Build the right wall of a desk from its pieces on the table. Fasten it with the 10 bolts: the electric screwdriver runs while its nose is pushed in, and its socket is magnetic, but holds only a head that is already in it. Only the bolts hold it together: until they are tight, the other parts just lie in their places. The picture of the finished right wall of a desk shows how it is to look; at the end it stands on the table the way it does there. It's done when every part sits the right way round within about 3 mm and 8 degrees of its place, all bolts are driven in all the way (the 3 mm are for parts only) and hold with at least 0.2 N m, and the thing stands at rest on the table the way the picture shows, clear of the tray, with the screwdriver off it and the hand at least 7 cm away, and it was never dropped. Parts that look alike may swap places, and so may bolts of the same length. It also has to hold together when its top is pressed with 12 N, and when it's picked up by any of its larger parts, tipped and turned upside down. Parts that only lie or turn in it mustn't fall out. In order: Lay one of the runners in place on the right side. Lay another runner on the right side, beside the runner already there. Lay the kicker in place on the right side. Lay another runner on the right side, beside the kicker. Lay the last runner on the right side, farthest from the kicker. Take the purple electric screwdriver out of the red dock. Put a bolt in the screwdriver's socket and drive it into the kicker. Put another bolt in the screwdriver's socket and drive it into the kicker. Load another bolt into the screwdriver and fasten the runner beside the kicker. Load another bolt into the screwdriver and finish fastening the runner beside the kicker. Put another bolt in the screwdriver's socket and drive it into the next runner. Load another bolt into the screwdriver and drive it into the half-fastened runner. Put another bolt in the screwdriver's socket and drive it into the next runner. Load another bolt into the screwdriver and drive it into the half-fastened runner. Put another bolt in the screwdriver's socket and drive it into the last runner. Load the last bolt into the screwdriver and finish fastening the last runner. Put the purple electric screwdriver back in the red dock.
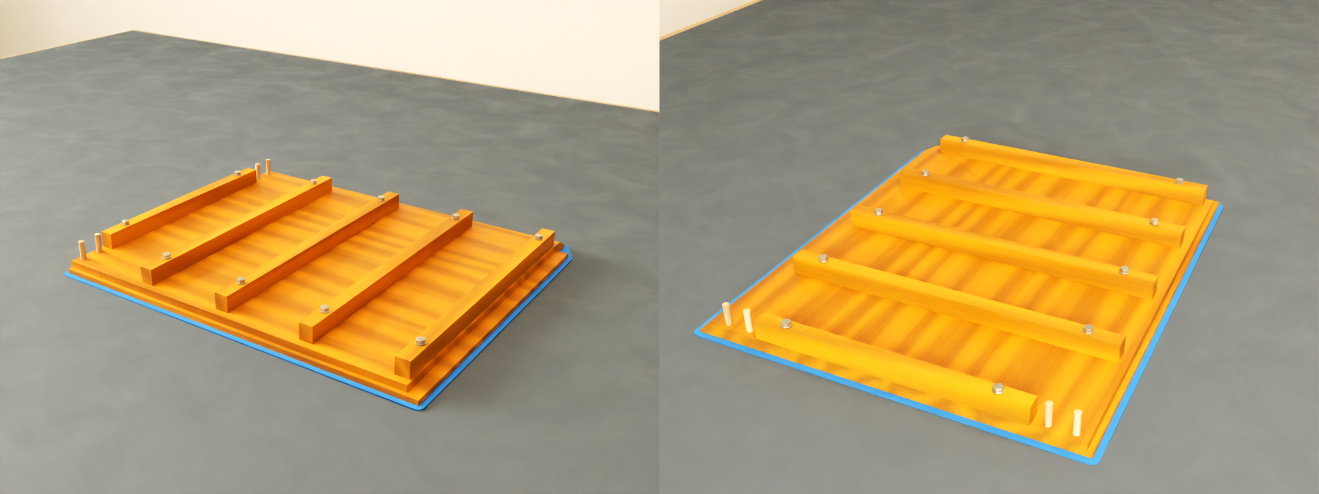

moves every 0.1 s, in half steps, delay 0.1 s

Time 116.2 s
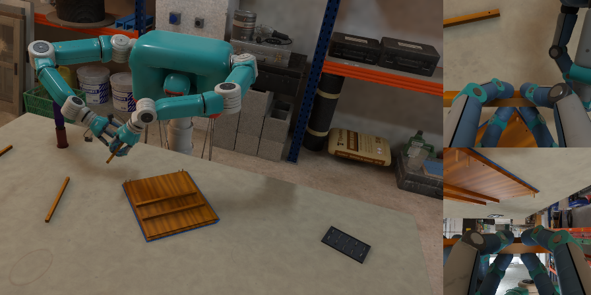C532 R430694549586550486546439565015t500486623i514500622m500515622r485500623e341639607 L429693530449586508452464580012t500513623i514500622m500488622r488500623e526636546

Ri485495492m499489495r517495491
Ri485495492m499489495r517495491
Ri485495492m499489495r517495491
Ri485495492m498489495r517495491
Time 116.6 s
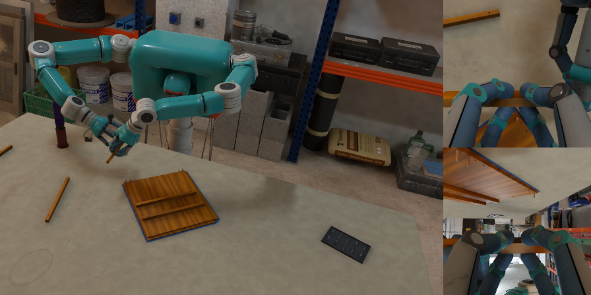C532 R430694549586550486546439565015t500486623i514500622m500515622r485500623e341639607 L429693530449586508452464580012t500513623i514500622m500488622r488500623e526636546

Ri485495492m498489495r517495491
Ri485495492m498489495r517495491 Lm500515492
Ri485495492m498489495r517495491
Ri485495492m498489495r517495491
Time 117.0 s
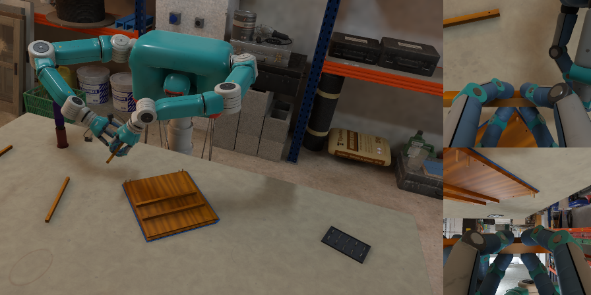C532 R430694549586550486546439565015t500486623i514500622m500515622r485500623e341639607 L429693530449586508452464580012t500513623i514500622m500488623r488500623e526636546

Ri485495492m498489495r517495491
Ri485495492m498489495r517495491
Ri485495492m498489495r517495491
Ri485495492m498489495r517495491
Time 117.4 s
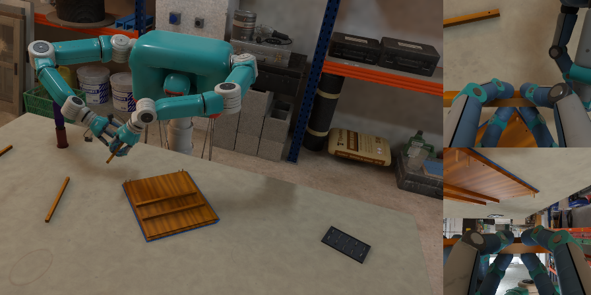C532 R430694549586550486546439565015t500486623i514500622m500515622r485500623e341639607 L429693530449586508452464580012t500513623i514500622m500487623r488500623e526636546

Ri485495492m498489495r517495491
Ri485495492m498489495r517495491
Ri485495492m498489495r517495491
Ri485495492m498489495r517495491
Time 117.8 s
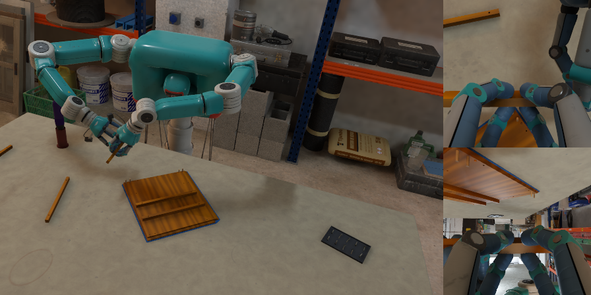C532 R430694549586550486546439565015t500486623i514500622m500515622r485500623e341639607 L429693530449586508452464580012t500513623i514500622m500487623r488500623e526636546

Ri485495492m498489495r517495491
Ri485495492m498489495r517495491
Ri485495492m498489495r517495491
Rt500511495i487497493m498490496r516498492
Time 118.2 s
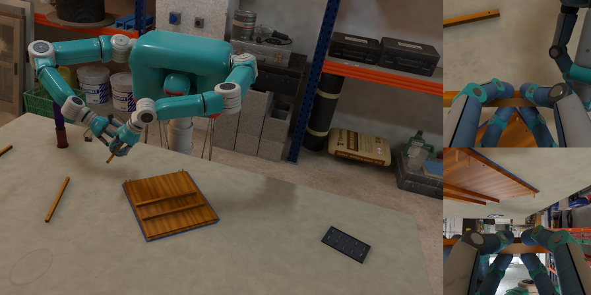C532 R430694549586550486546439565015t500486623i514500622m500515622r485500623e341639607 L429693530449586508452464580012t500513623i514500622m500487623r488500623e526636546

Rt500505498i494498497m499495498r507498497
Rt500499500i501500500m500501500r499500500
Rt500498500i502500500m500502500r498500500 Lt500489494
Rt500497500i503500500m500503500r498500500
Rt500497500i503500500m500503500r497500500
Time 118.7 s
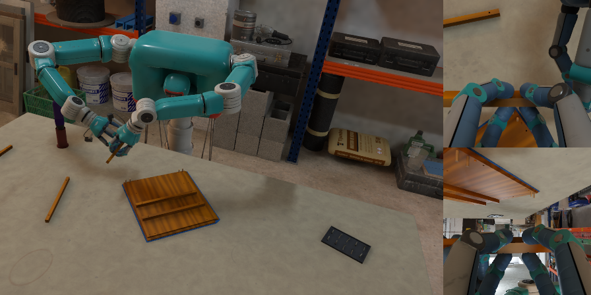C532 R430694549586550486546439565020t500483624i517500623m500517623r482500624e341639607 L429693530449586508452464580012t500513623i514500622m500487623r488500623e526636546

Rt500490499i510500500m500510500r491500499
Rt500489499i512500500m500510500r489500499
Ri508500500m500507500r492500500
Rt500497500i503500500r496500500 Lm499515492
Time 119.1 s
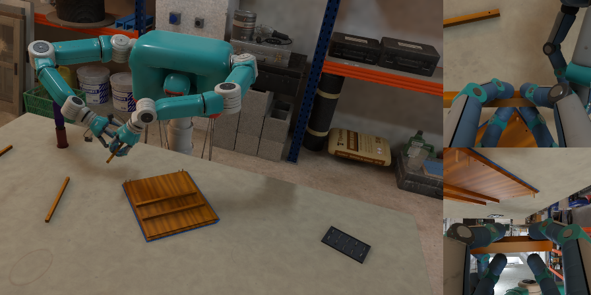C532 R430694549586550486546439564040t500473623i527500623m500526623r473500623e341639607 L429693530449586508452464580012t500513623i513500622m500488623r487500623e526636546

Rr499500500 Lm499515492
R496492502 Lm499515492
R490488503 Lm499515492
R473480508 Lm499515492
R453470511 Lm499515492
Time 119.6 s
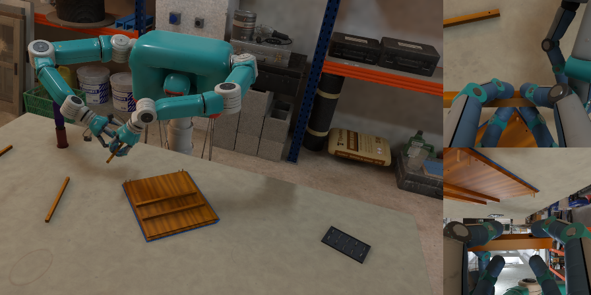C532 R428692549586550486546439565041t500472623i528500623m500527623r472500623e340637610 L429693530449586508452464580012t500513623i513500622m500487623r487500623e526636546

R437468512502500504500 L502492502m499515492
R427472510501500510500 L506488500m499515492
R421480507503500514500 L518494503494508494500m499515492
R418488505505500518500 L532504508487520487500m499515492
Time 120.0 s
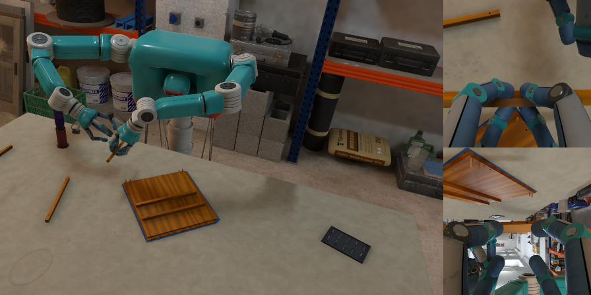C532 R414687551583554486549441564041t500472623i528500623m500527623r472500623e336631618 L430692530449586508453465581012t500513623i513500622m500487623r488500623e527635546

R418494505505502520500 L543516513479534481500m499515492
R424500503505502520500e497470518 L551530515475544476500m499515492
R420504503507502522500 L555536515476548472500m499515492
R410508502506502526500 L555536515478550471500m499515492
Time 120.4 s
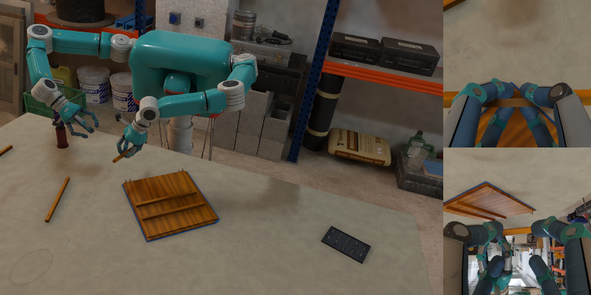C532 R396687551574566488558447561041t500472623i528500623m500527623r472500623e335624623 L440697532465594505473485595012t500513623i513500622m500488623r488500623e529632545

R402510504506502526500 L555538513482552471500m499515492r516500492
R396510504506502528500 L553536513486554471500m499515492
R394512503506502530500 L551540513490552471500m499515492
R396514504508502531500 L549542513492548473500m499515492r516500491
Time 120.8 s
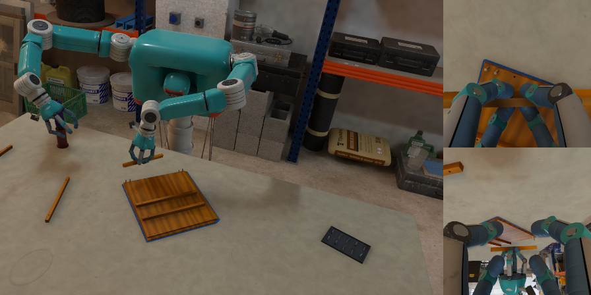C532 R374690552558581490570457557041t500472623i528500623m500527623r472500623e335622625 L453706535488599502511499599012t500513623i513500622m500488623r488500623e528632545

R393516507508502529500 L537540510493534480500m499515492
R393514507506502528500 L522534507497520488500m499515492
R393512507504502528500 L510526505498508494500t500488493m499515492
R397512506504504530500 L504518502m499515492
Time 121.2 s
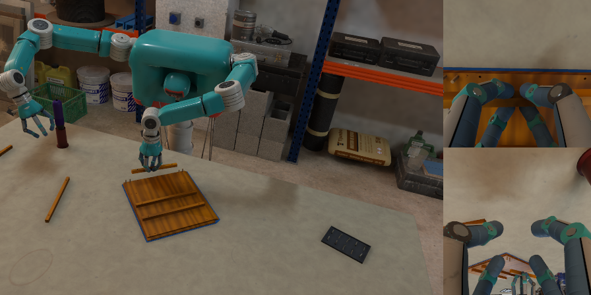C532 R350694553540592494578470554041t500472623i528500623m500527623r472500623e335622625 L460715536501600500533500595012t500513623i513500622m500488623r488500623e527635546

R402514504506504528500 L500508502m499515492
R404514502506502526500 L500500502m499515492
R414516501505502524500 Lm499515492
R424516501503502522500e507506478 L500496500m499515492
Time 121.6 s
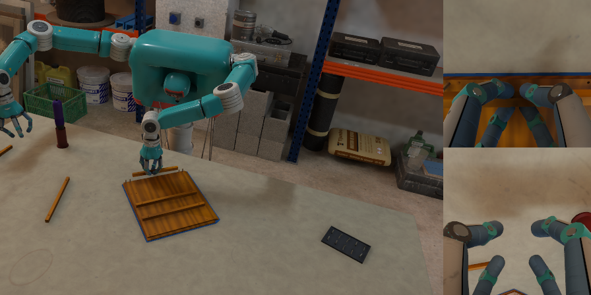C532 R328698553520598497584484552041t500472623i528500623m500527623r472500623e336624621 L460717537501600500532500595012t500513623i513500622m500488623r488500623e526636546

R428516502503502520500 Lm499515492e498496500
R424516501505502522500 Lm499515492
R434514504503502520500 Lm499515492
R453514507501502514500 Lm499515492
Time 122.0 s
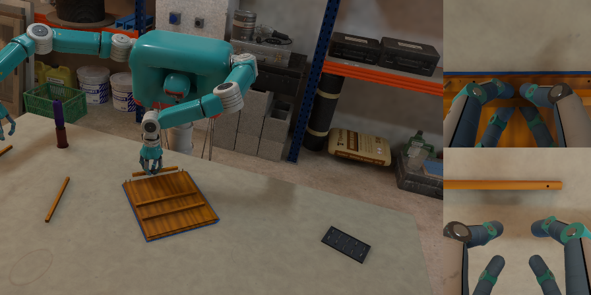C532 R311703553505600500586496550041t500472623i528500623m500527623r472500623e337626616 L460717536501600499532500595012t500513623i513500622m500488623r488500623e526636546

R476504503 Lm499515492
Lm499515492
R500496502500500502500 Lm499515492
Lm499515492
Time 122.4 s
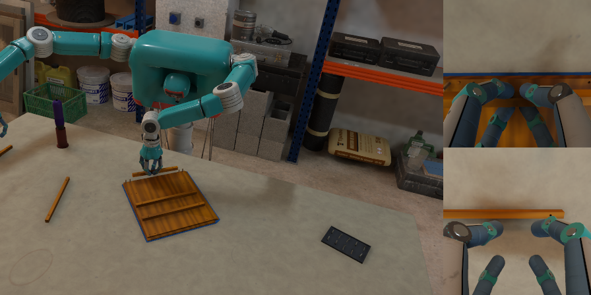C532 R306704554500600500587500550041t500472623i528500623m500527623r472500623e337627615 L460717536501600500532500595012t500513623i513500622m500488623r488500623e526636546

Li487500493m499515492
Lm499515492
Lm499515492
Lm499515492
Lm499515492
Lm499515492
Lm499515492
Lm499515492
